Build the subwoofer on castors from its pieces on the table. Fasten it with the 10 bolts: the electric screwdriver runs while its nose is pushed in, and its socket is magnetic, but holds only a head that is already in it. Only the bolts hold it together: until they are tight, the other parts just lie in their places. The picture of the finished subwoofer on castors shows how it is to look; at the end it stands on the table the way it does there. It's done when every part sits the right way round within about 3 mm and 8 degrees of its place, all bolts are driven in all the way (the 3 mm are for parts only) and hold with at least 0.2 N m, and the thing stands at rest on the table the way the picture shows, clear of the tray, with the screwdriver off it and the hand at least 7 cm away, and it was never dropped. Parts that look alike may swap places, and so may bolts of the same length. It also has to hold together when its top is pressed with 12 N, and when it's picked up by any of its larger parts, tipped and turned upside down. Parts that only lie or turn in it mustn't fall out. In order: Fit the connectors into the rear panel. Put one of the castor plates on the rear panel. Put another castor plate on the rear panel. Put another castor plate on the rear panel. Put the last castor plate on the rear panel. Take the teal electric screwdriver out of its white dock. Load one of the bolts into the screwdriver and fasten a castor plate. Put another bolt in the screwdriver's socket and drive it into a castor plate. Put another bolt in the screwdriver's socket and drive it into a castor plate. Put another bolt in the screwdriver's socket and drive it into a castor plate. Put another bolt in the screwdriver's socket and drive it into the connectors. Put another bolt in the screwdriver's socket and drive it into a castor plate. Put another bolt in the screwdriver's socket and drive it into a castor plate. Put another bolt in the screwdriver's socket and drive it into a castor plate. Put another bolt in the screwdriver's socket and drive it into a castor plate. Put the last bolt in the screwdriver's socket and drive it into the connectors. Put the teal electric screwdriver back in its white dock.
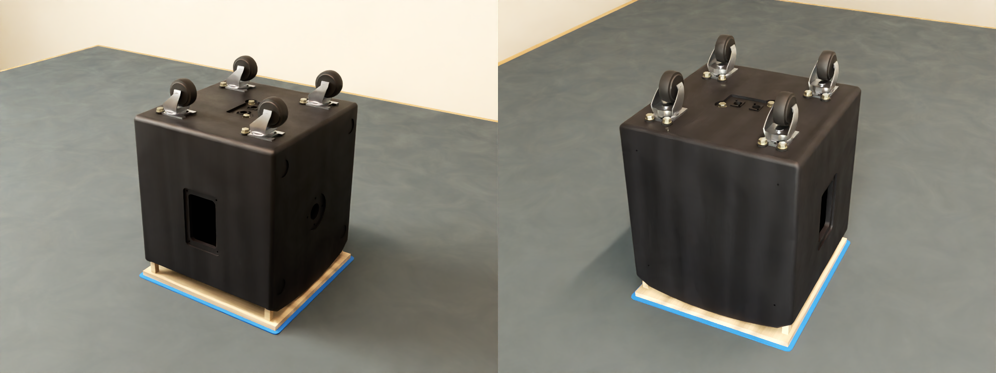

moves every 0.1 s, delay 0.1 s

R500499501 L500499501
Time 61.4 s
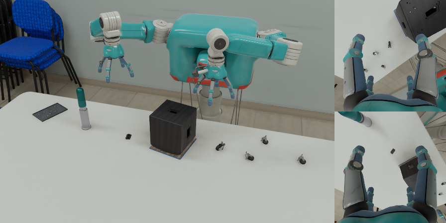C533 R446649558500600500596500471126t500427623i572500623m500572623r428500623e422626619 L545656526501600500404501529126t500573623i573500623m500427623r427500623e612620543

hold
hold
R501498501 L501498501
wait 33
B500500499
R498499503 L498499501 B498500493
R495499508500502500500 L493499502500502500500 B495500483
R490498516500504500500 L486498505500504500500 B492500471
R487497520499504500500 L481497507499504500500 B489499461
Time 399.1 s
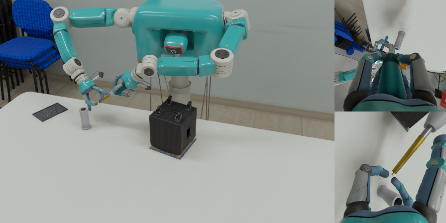C533 R418701581557571458441500419011t500488611i596500609m500512611r404500609e367625661 L445676571430566527548572449027t500520622i520500622m500480622r479500622e554638558

R497501502 Li459503462m497539469r542503463
Li459503462m497539469r542503463
Li459503462m497539469r542503463
Li459503462m497539469r542503463
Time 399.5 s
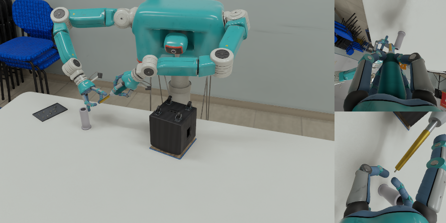C533 R417702582557571458441500419011t500488611i596500609m500512611r404500609e367626662 L445676571430566527548572449027t500520622i520500622m500480622r479500622e554638558

Li459503462m497539469r542503463
Li459503462m497539470r542503463
Li459503462m497539470r542503463
Li459503462m497539470r542503463
Li459503462m497539470r542503463
Li459503462m497539470r542504463
Li459503462m497539470r542504463
Li459503462m497539470r542504463
Li459504462m497539470r542504463
Li459504462m497539470r542504463
Li459504462m497539470r542504463
Li459504462m497539470r542504463
Li459504462m497539470r542504463
Li459504462m497539470r542504463
Li459504462m497539470r542504463
Li459504462m497539470r542504463
R500498501 L503495500i459504462m497539470r542504463
R499498501 L507491498t499469480i459504462m497539470r542504463
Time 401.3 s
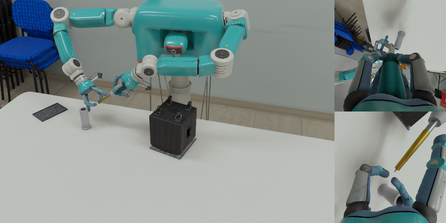C533 R417702582557571458441499419011t500488611i596500609m500512611r404500609e367626662 L445676571430566527548572449027t500520622i520500622m500480622r479500622e555638558

R496499502 L514485495i459504462m497539470r542504463
R493499504501500501500 L521480492i459504462m497539470r542504463
R487501508503501503500 L525474490499501499500t499470480i459504462m497539470r542504463
R479503513505502504500 L528471487497502497500i459504462m497539470r542504463
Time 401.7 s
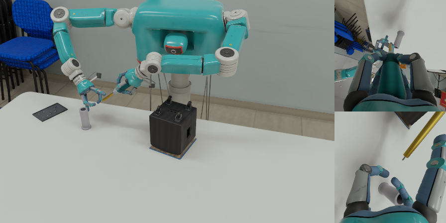C533 R415703583556572458441500420011t500488611i596500609m500512611r404500609e367624663 L452670568430566527548571449027t500520622i520500622m500480622r479500622e563634555

R471505519508503506500 L529469484495503494500i459504462m497539470r542504463
R464507522510504509500 L529469481493504492500i459504462m497539470r542504463
R460508523512504510500 L530468479491505489500i459504462m497539470r542504463
R458507523512505510500 L530466477490505488500i459504462m497539470r542504463
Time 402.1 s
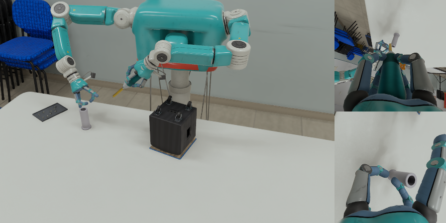C533 R401706591546582466436503423011t500488611i596500609m500512611r404500609e367617666 L465658560438575524552562441027t500520622i520500622m500480622r479500622e570622552

R457507523511505511500 L529466476490506488500i459504462m497539470r542504463
R457508525511505511500 L528467476491507487500i459504462m497539470r542504463
R457507524511505511500 L528470476491507487500i459504462m497539470r542504463
R458507523511505511500 L529474475491507487500t499469479i459504461m497539470r542504462
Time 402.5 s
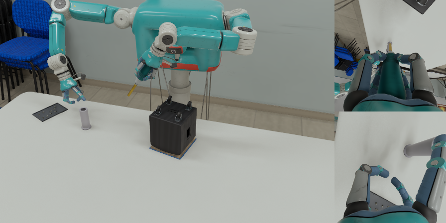C533 R381710601530593478430505429011t500488611i596500608m500512611r404500609e368613667 L478645550456588517556542429027t500520622i520500622m500480622r479500622e572608552

R460507523510505511500 L532481473492507487500i459504462m497539470r542504463
R461507523510506511500 L534487471492507487500i459504462m497539470r542504463
R461508523509506511500 L536493471492507486500t499470480i459504462m497539470r542504463
R462510521509505511500 L537497472492507486500i459504462m497539470r542504463
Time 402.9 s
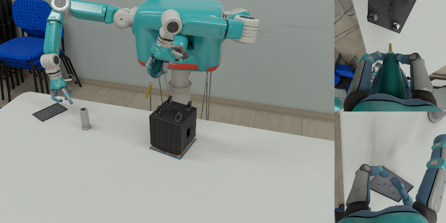C533 R363714611512599491424503436011t500488611i596500608m500512611r404500609e368612668 L492639538476596510554522419027t500520622i520500622m500480622r479500622e574600554

R469512518507504509500 L536497474493507487500t499469479i459504461m497539470r542504462
R479515513505503507500 L533496475494506488500i459504461m497539470r542504462
R489514509 L526496480495505490500i459504462m497539470r542504463
R496510504501500502500 L517496486497504493500t499470480i459504462m497539470r541504463
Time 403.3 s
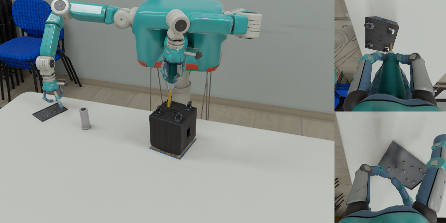C533 R351721618500600499420500440011t500488611i596500608m500512611r404500609e367617667 L508639526495600502548504412027t500520622i520500622m500480622r479500622e576597554

R500506501500500501500 L510497493498502496500i459504462m497539470r542504463
Lt499469479i459504462m497539470r542504463
Li459504462m497539470r542504463
Li459504462m497539470r542504463
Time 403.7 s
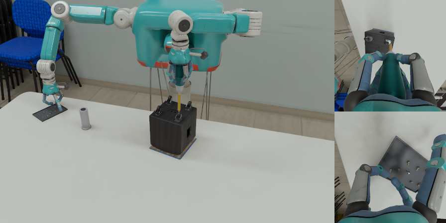C533 R350724618499600500420499440011t500488611i596500608m500512611r404500609e367619667 L512639523500600500546500411027t500520622i520500622m500480622r479500622e576597554

Li459504462m497539470r542504463
Li459504462m497539470r542504463
Li459504462m497539470r542504463
Li459504462m497539470r542504463
Li459504462m497539470r542504463
Li459504462m497539470r542504463
Li459504462m497539471r542504463
Li459504462m497539471r542504463
Li459504462m497539470r542504463
Lt499470480i459504462m497539470r542504463
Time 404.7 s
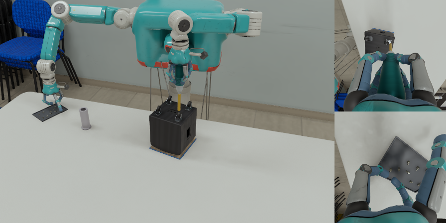C533 R350724618499600500420499440011t500488611i596500608m500512611r404500609e367619667 L512639523500600500546500411027t500520622i520500622m500480623r479500622e576597554

Lt499470480i459504462m497539470r542504463
Lt499469479i459504462m497539470r542504463
Lt499469479i459504462m497539470r542504463
Li459504462m497539470r542504463
Lt499470480i459504462m497539470r542504463
L500498500t499470480i459504462m497539470r542504463
L500501500t499469479i459504462m497539470r542504463
L500505500t499469479i459504462m497539470r542504463
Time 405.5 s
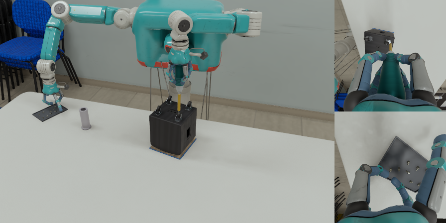C533 R350724618499600500420499440011t500488611i596500608m500512611r404500609e367619667 L511640523500600500546500411027t500520622i520500622m500480623r479500622e576597554

L500509499i459504462m497539470r542504463
L499513499t499470480i459504462m497539470r542504463
L499515500t499470480i459504462m497539470r542504463
L500513500t499469479i459504462m497539470r542504463
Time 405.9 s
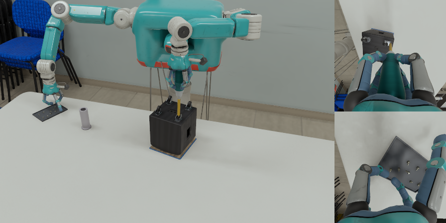C533 R350724618499600500420499440011t500488611i596500608m500512611r404500609e367619667 L511646522500600500546500411027t500520622i520500622m500480623r479500622e576600553

R500498501 L501509500t499469479i459504462m497539470r542504463
L500504501i459504462m497539470r542504463
Lt499470480i459504462m497539470r542504463
Lt499470480i459504462m497539470r542504463
